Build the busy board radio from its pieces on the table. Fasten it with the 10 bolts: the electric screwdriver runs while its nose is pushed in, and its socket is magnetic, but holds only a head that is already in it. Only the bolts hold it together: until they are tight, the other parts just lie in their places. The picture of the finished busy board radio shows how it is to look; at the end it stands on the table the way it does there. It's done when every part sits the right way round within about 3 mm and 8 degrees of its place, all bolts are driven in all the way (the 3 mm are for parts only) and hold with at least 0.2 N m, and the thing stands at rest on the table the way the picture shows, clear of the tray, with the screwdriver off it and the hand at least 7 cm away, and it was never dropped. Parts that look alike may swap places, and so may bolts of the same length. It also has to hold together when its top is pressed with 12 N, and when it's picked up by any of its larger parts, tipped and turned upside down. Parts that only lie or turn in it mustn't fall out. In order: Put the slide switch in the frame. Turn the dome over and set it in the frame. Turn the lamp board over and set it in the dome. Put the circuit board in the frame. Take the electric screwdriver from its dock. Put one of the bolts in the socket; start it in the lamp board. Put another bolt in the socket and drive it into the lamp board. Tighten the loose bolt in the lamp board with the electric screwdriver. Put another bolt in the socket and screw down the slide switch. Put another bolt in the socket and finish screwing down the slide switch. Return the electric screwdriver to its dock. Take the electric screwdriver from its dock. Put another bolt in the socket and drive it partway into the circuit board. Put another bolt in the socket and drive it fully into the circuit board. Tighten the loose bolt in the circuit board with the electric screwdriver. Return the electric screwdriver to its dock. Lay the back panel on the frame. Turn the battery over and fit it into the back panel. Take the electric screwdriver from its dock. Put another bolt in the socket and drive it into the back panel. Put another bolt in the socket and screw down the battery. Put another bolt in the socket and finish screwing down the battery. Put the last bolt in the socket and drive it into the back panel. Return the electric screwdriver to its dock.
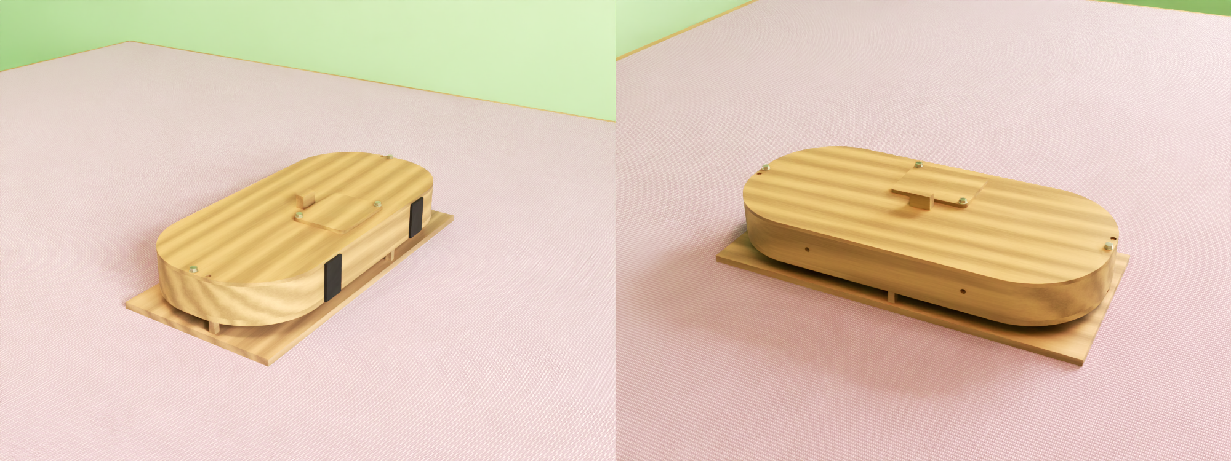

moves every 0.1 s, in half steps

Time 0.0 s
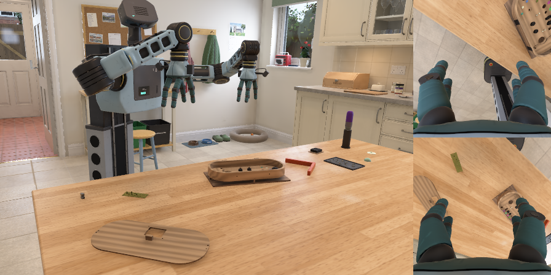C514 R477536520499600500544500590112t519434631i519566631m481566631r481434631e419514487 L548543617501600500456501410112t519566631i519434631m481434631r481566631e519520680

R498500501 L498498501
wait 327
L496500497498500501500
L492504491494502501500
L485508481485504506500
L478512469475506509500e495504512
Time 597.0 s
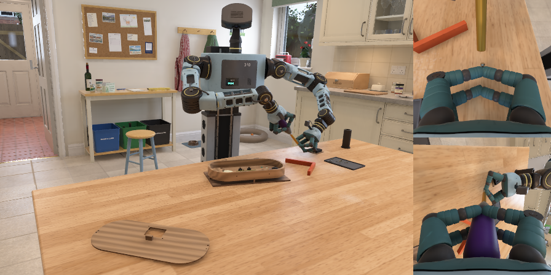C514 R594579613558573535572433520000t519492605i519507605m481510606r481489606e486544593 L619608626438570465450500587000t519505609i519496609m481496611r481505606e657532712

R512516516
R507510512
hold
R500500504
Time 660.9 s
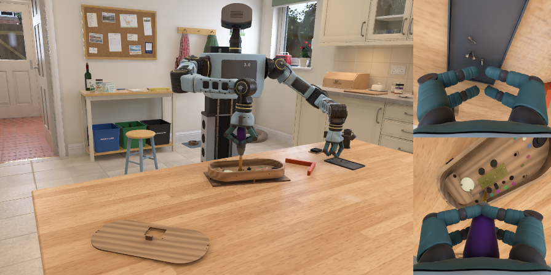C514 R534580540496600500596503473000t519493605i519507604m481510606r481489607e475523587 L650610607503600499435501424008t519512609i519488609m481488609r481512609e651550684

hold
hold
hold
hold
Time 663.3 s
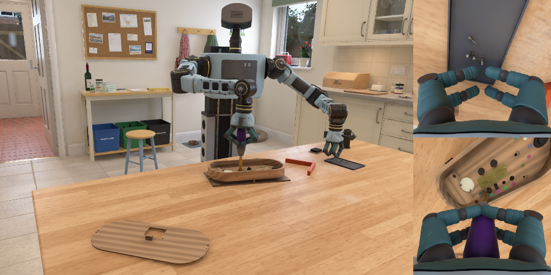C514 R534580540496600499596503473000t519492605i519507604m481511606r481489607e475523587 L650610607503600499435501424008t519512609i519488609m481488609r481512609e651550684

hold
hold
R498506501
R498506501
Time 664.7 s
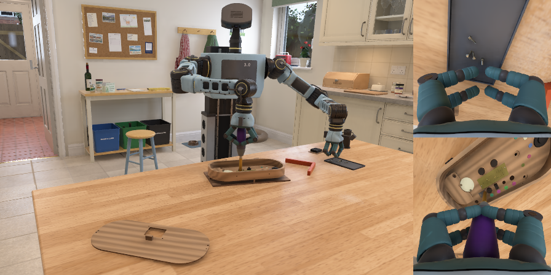C514 R534580540496600500596503473000t519492605i519506604m481511606r481489607e475523587 L650610607503600499435501424008t519512609i519488609m481488609r481512609e651550684

R469500499502500471500
R453506499502500458500
R447510500503500452500
R447514500505500451500
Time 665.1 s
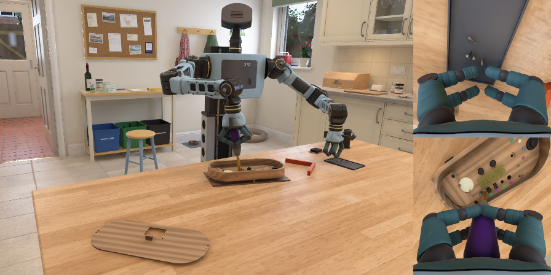C514 R528580540516599501595485473000t519492605i519506604m481511606r481489607e463526590 L650610607503600499435501424008t519512609i519488609m481488609r481512609e651550684

R448516497505500451500
R450520496504500450500
R451524495502500451500
R462518498502500462500
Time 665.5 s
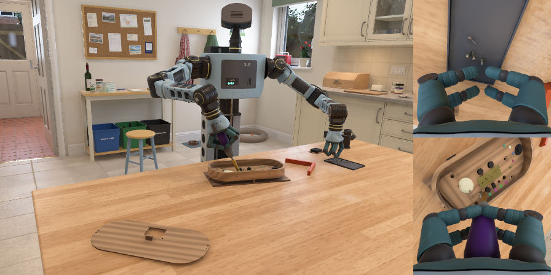C514 R521583539543590503587459472000t519493605i519507604m481511606r481489606e449530597 L650610607503600499435501424008t519512609i519488609m481488609r481512609e651550684

R474510499
R479504500r500512490
R480500502i500491493
R481500504
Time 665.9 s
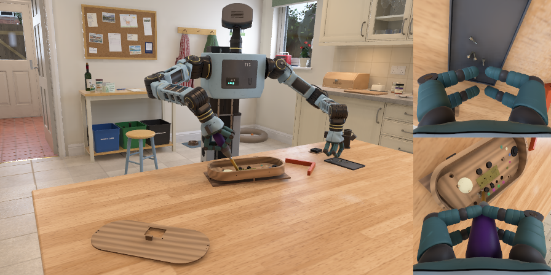C514 R519583539550586503583452473000t519493605i519507604m481511606r481490606e446530599 L651610607503600499435501424008t519512609i519488609m481488609r481512609e651550684

hold
hold
hold
hold
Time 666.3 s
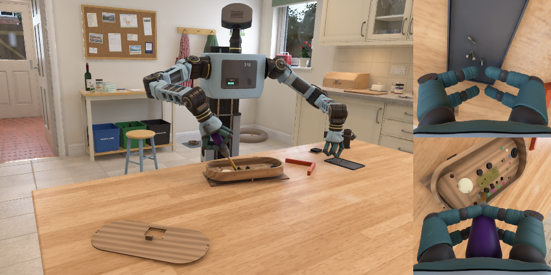C514 R518583539550586503583452472000t519493605i519507604m481511606r481490606e445530599 L650610607503600499435501424008t519512609i519488609m481488609r481512609e651550684

hold
hold
hold
hold
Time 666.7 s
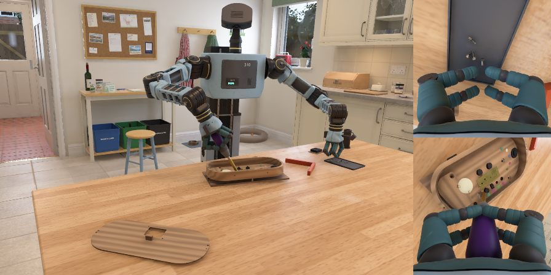C514 R518583539550586503583452472000t519493605i519507604m481511606r481490606e445530599 L650610607503600499435501424008t519512609i519488609m481488609r481512609e651550684

hold
hold
hold
R494502501
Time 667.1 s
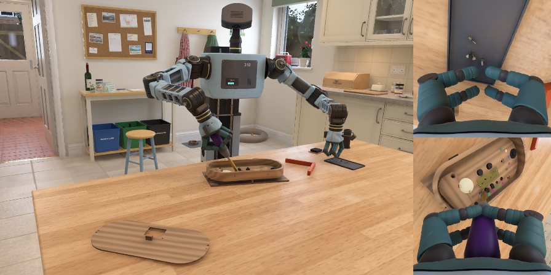C514 R517583539550587503584453472000t519493605i519507604m481511606r481489607e445530599 L650610607503600499435501424008t519512609i519488609m481488609r481512609e651550684

hold
hold
hold
hold
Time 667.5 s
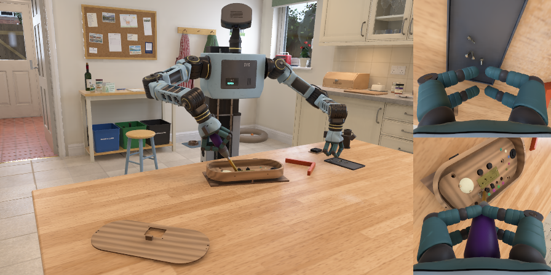C514 R517583539551586503583452472000t519493605i519507604m481511606r481489607e445531599 L650610607503600499435501424008t519512609i519488609m481488609r481512609e651550684

hold
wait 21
R499496503 L499504503
R499492503 L499510503
R504482503499500507500 L499518503
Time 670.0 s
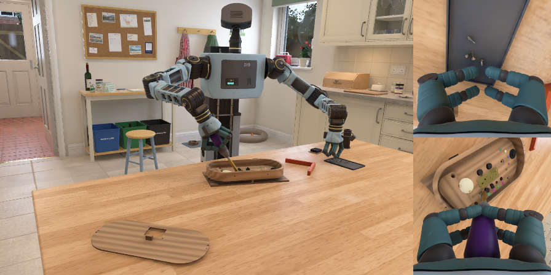C514 R517583539551586503583452472000t519493605i519507604m481511606r481489607e445530599 L650611607503600499435501424008t519512609i519488609m481488609r481512609e651550684

R514470501498500517500 L499526503
R531458503497500531500 L499528503
R548448503498500545500 L499526503
R561442507497500557500r500513489e593458445 L501518502
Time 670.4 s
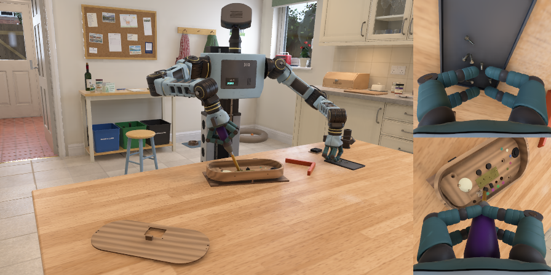C514 R522576539534594503591468473000t519493605i519507604m481511606r481489607e451528595 L650615607503600499435501424008t519512609i519488609m481489607r481512609e649551683

R572442510496502562500 L500516500m500499502
R579448522496506558500 L500514500
R585456537497510548500 Lt500499500i500501500m500497505r500500501
R585466558498516533500 Lt500495500i500505500m500501505r500496501
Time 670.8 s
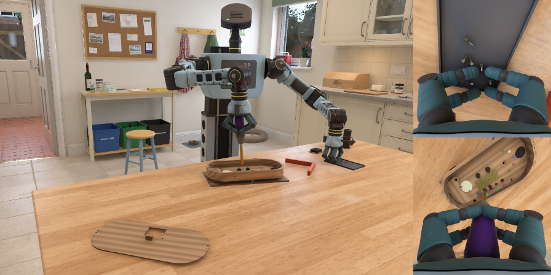C514 R533569542506600501595495470000t519493605i519507604m481511606r481489607e469521587 L650616607503600499435501424008t519512609i519488609m481490605r481511608e649552683

R586476576500520521500
R585482590500524509500e553494496 Lt500495500i500505500r500496501
R583486598500526504500 Lt500496500i500505500m500501504r500496501
R582486601500528500500 Lm500501505
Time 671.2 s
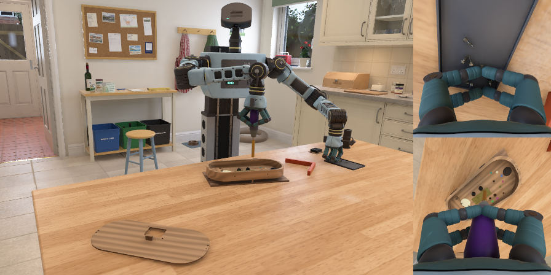C514 R547565556496600500591503458000t519493605i519507604m481511606r481489607e480519586 L650616606502600499435501424000t519506609i519493609m481494604r481507608e649551683

R580488602500528500500 L497508504r500497501
R581486599502528499500 L497506504t500501501i500499501m500501505
R581486599502528499500e562500504 L497504504t500500501i500500501m500499504r500499500
R580484602502528499500 L497502504t500498498i500504497m500500501r500496497
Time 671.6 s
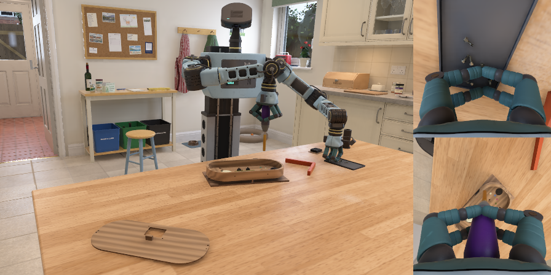C514 R563564575496600501581503441000t519493605i519507604m481511606r481489607e490520586 L650616606502600499435501424000t519505609i519494609m481495606r481507609e649551683

R579480605502526499500 Lt500497498
R580478602501526497500 L496502505
R581480599501526497500e578478520 L496500505t500497498i500504497m500501501r500495497
R580482602501528497500e580470524 L496498505i500505497m500502501e500498500
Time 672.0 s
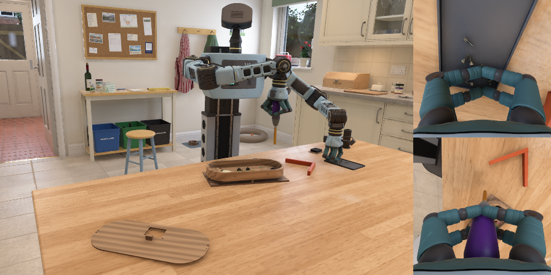C514 R578560593497600502571503429000t519493605i519507604m481511606r481489607e502519589 L650616606502600499435501424000t519505609i519495609m481495606r481506608e649552683

R579482607502528499500 L497498506t500496497i500506496m500502500r500494496
R577486608502528499500 L497496506m500503499
R578484605502528499500 L498494505t500495497i500507495r500493495
R572486595499526498500 L498490505i500508494m500504498
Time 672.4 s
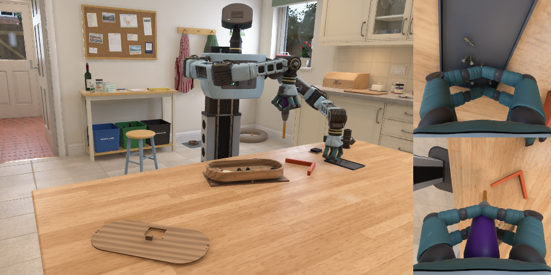C514 R592558611497600503558504418000t519493605i519507604m481511606r481489607e517515595 L650615607503600499435501424000t519505609i519495609m481495606r481507609e650552683

R561488585499522498500e568482547 L500486504t500495496m500505498r500492494
R546490566499516498500e550476536 L499480503t500494496i500509493m500505497r500491493e504494500
R532492544501512497500e534474527 L497474502t500494495i500510492
R518496524 L497474499t500493495m500506496r500491492
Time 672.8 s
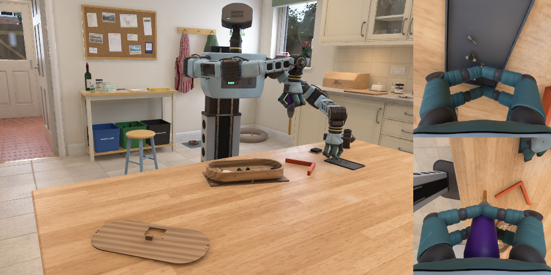C514 R600557622497600503549504413000t519493605i519507604m481511606r481489607e527512602 L650612607503600499435501424000t519505609i519495609m481495606r481506609e650550684

Ri500492494 L498474497i500511491m500507496r500490492
L497484499t500493494m500507495r500490491
Lt500492494i500512490m500508495r500489491
L497496502i500513489m500508494r500489490
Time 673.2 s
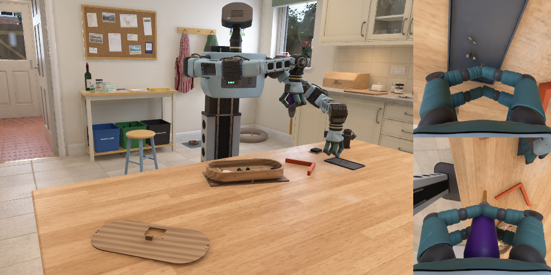C514 R601557622498600503549504413000t519493605i519507604m481511606r481489607e528511603 L650610607503600499435501424000t519504609i519495609m481495606r481505609e651549684

Lt500492493m500509494r500488490
Lt500491493i500514488r500488489
Lt500491492i500514487m500510493r500487488
Li500515487
Lt500490492i500515486m500510492r500486488
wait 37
Li500516485
hold
hold
hold
hold
hold
hold
hold
hold
hold
hold
hold
hold
hold
hold
hold
hold
hold
hold
hold
hold
hold
Lt500491493
hold
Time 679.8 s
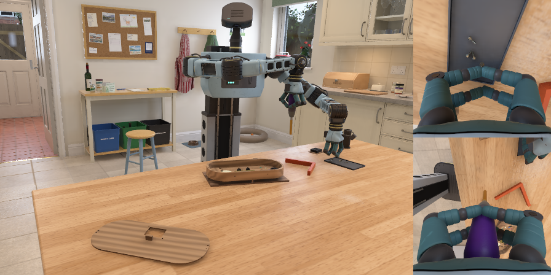C514 R601557622498600503549504413000t519493605i519507604m481511606r481489607e528511603 L650610607503600499435501424000t519504609i519495609m481496606r481505609e651549684

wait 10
L497498502500502500500
R496498500501498497500 L495498503498504501500
R495500498501494497500 L494498506497508504500
R493502495503488494500 L490496510496514505500
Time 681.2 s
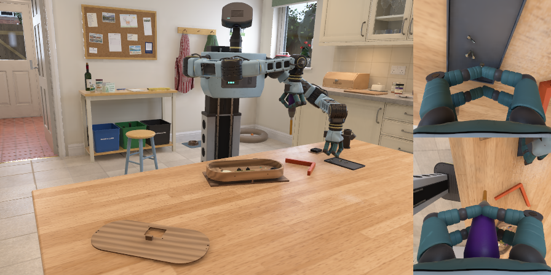C514 R601557622499600503550504413000t519493605i519507604m481511606r481489607e528511602 L650610607502600498434500425000t519505609i519495609m481496606r481505609e651549684

R492504493503482489500 L486494515495522507500
R488508491505474484500 L480492521493532508500
R485510490505466481500 L475492525491538512500
R484514488505460476500e455518468 L472492527487548514500
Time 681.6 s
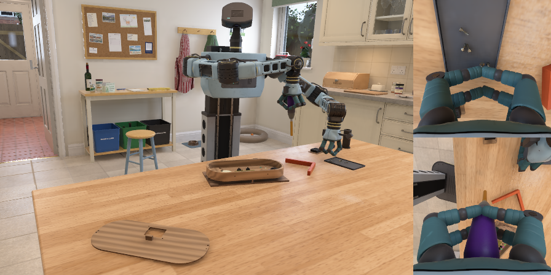C514 R600559620506600506562501421000t519493605i519507604m481511606r481489607e523514598 L647609610497600494422494437000t519505609i519495609m481496606r481505609e652547689

R481516487504454475500 L468494529484552516500
R479516487502452471500 L468496529482558517500
R478514485501450469500 L468496529481560515500t500490492
R477514483501450469500 L467498530478560514500t500490491
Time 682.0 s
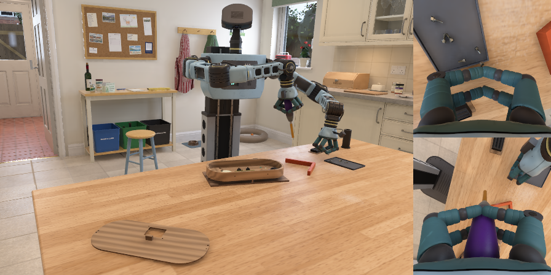C514 R597562618520597511580490441000t519493605i519507604m481511606r481489607e513518592 L642608614485598487407481467000t519504609i519497608m481496606r481505609e655544697

R477516483500450468500 L467500530476560514500i500512490m500510493r500487488
R478516485498450467500 L468502529474558515500
R478518485495452466500 L469502527473558513500i500512489
R480518484492452465500 L468502525470556512500
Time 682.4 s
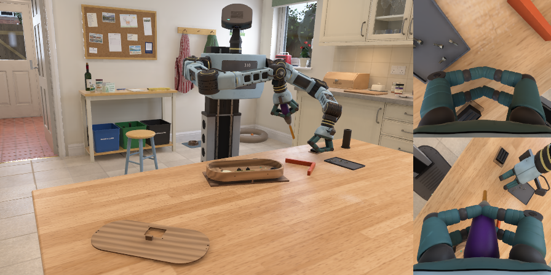C514 R594565615534592518591473468000t519493605i519507604m481511606r481489607e501525589 L636609619471594481404472505000t519504609i519497608m481496606r481505609e657539703

R480518484491454464500 L465500524468556509500
R481518486488454463500 L465500524465556508500
R481518486488456463500e438530500 L464498522464554509500
R484520488488460466500 L465500520463554507500
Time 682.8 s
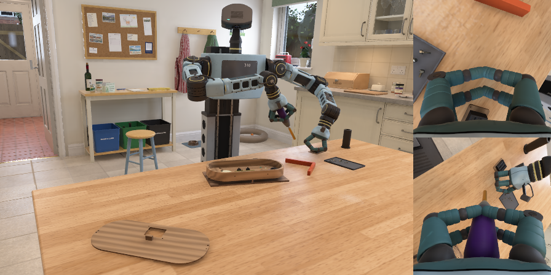C514 R591569612548585524588452495000t519493605i519507604m481511606r481489607e490531588 L630609622459588474413472541000t519504609i519497608m481496606r481505609e657534708

R488520491488464470500 L464500518460552506500
R493522495490470474500 L464500518459550505500
R496520497490476478500 L464498518461548504500
R501518502493484483500 L465498515463542503500
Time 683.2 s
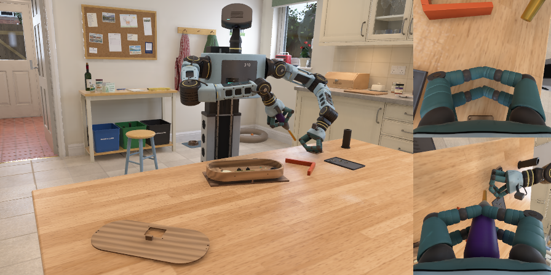C514 R590572611555578528579440513000t519493605i519507604m481511606r481489607e484536589 L625609625449580469429481568000t519504609i519497608m481496606r481505609e657532711

R505516504493490488500 L467498511467538502500
R506514506 L473498508471530502500
R506510506498498497500 L476498507477524504500
R503506505 L482498505483516503500
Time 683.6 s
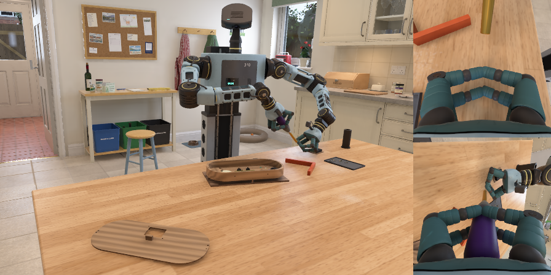C514 R592576611559575529573435520000t519493605i519506604m481511606r481489607e483538590 L619609626440572466447496585000t519504609i519497608m481496606r481505609e656533713

L489498504489510501500
R499500503
L497498502497502499500
hold
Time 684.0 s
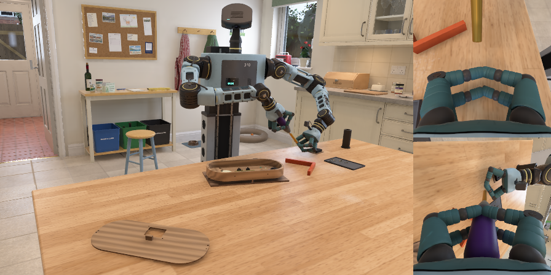C514 R592576612559575529573435520000t519493605i519506604m481511606r481489607e484539591 L618609627438570465451500587000t519504609i519497608m481496606r481505609e656534713

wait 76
L499496503
L505490504
L512480505501504497500i500512490
L523462503501512490500t500496496i500506495m500505497r500493493
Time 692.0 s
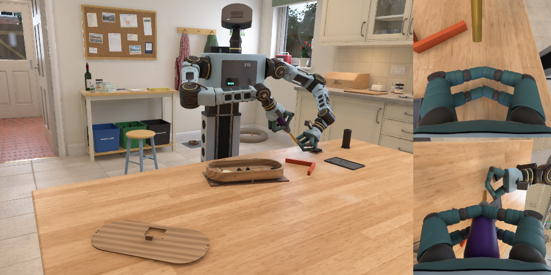C514 R592576612559575529573435520000t519493605i519506604m481511606r481489607e484539591 L619607627438570465451500587000t519504609i519497608m481496606r481505609e657532713

L530442497501522481500t500504499i500497499m500497501r500501498
L538416490502536471500t500508500i500491501m500493503r500506500
R496498500 L541398484503550464500m500493503r500506500
L541384475506562458500
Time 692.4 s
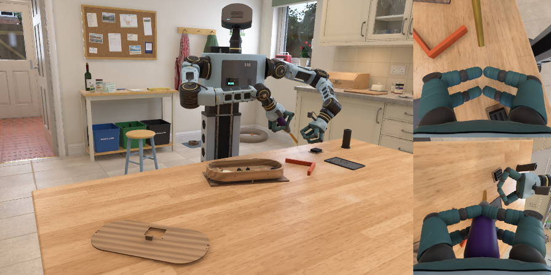C514 R592576612559575529573435520000t519493605i519506604m481511606r481489607e484539591 L625595626444579477468505595003t519510609i519491608m481491608r481509609e659526710

L540384469508566457500
L536394466510564460500
L529414470511554466500
L520438479510542476500
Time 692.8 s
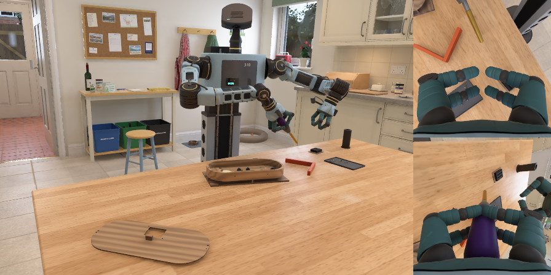C514 R592576611559575529573435520000t519493605i519506604m481511606r481489607e484539591 L632579621457590496502505600008t519512609i519488609m481488609r481512609e659535697

L513458486507528484500
L506476494
hold
hold
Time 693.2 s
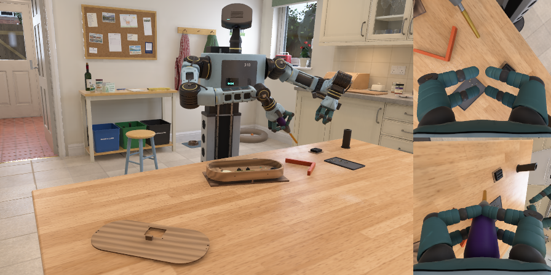C514 R592576611559575529573435520000t519493605i519506604m481511606r481489607e484539591 L635572619466594506518500598008t519512609i519488609m481488609r481512609e658537690

hold
hold
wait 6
B500501503
B500505515
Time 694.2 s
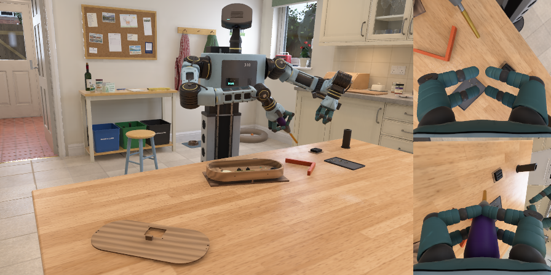C514 R592576612559575529573435520000t519493605i519506604m481511606r481489607e484539590 L635572619466594506518500598008t519512609i519488609m481488609r481512609e658537690

B499512532
B498518549
B498523561
B497525568
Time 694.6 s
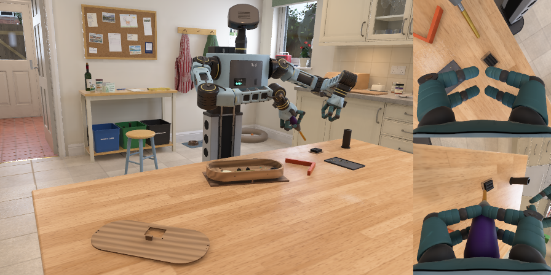C514 R607576622555575537570435529000t519493605i519506604m481511606r481489607e503539588 L649572635465594502505500600008t519512609i519488609m481488609r481512609e663537709

B497525568
B497522562
B498518551
B499512535
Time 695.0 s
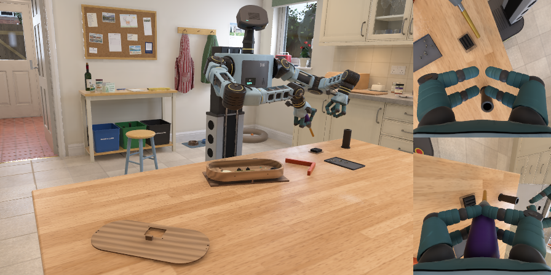C514 R628576643547575546563435542000t519493605i519506604m481511606r481489607e529539589 L666572664465594495486500599008t519512609i519488609m481488609r481512609e666537736

B500506517
B501504512
B502508522
B504514540
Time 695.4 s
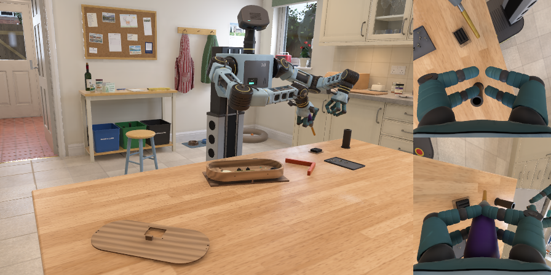C514 R632576648544575549560434545000t519493605i519506604m481511606r481489607e538539589 L670572671466594494481500598008t519512609i519488609m481488609r481512609e666537744

B505520556
B505523566
B505524569
B505523566
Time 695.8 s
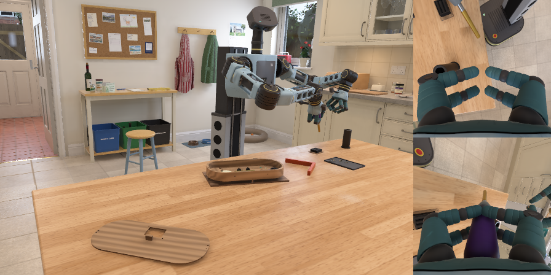C514 R650577670534575556551435556000t519493605i519506604m481511606r481489607e566539594 L683572700467594487463500593008t519512609i519488609m481488609r481512609e664537769

B505520558
B504515545
B502509528
B501505513
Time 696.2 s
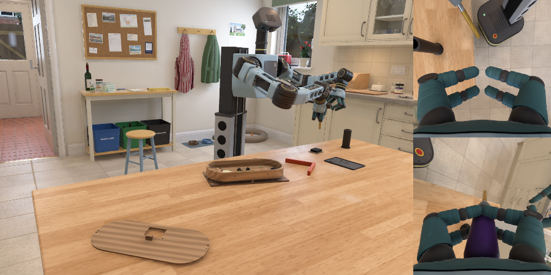C514 R658577685527575560545435562000t519493605i519506604m481511606r481489607e586539600 L687572717469594483452500588008t519512609i519488609m481488609r481512609e660537786

B503505515
B507510530
B510515548
B513520560
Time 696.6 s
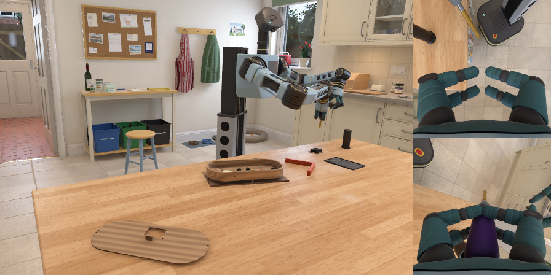C514 R662576693523575562539434564000t519493605i519506604m481511606r481489607e598539604 L689572727471594482446500584008t519512609i519488609m481488609r481512609e658537796

B514522566
B514522565
B512519558
B510514546
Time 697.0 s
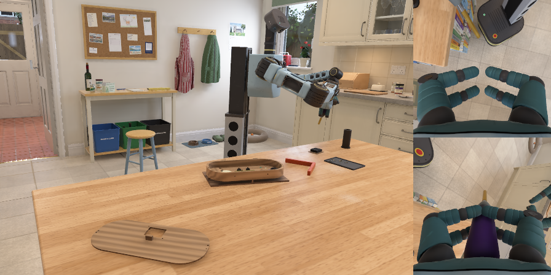C514 R674577719510575565526435571000t519493605i519506604m481511606r481489607e626539617 L693572759475594475430500572008t519512609i519488609m481488609r481512609e649537817

B506509529
hold
hold
hold
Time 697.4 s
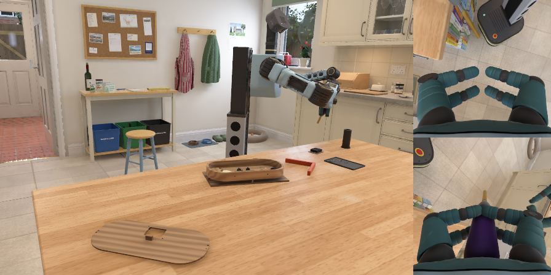C514 R675576723508575565524435572000t519493605i519506604m481511606r481489607e633539621 L692572763476594475428500569008t519512609i519488609m481488609r481512609e646537822

hold
hold
hold
hold
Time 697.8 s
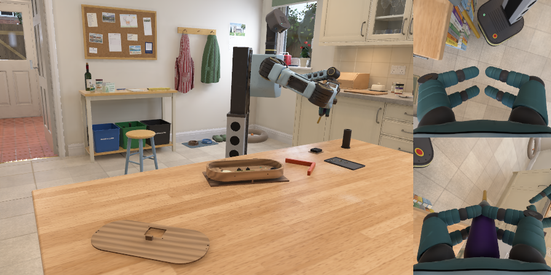C514 R675576724508575565524435572000t519493605i519506604m481511606r481489607e633539622 L693572764476594475428500569008t519512609i519488609m481488609r481512609e646537822

hold
hold
hold
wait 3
R498496497
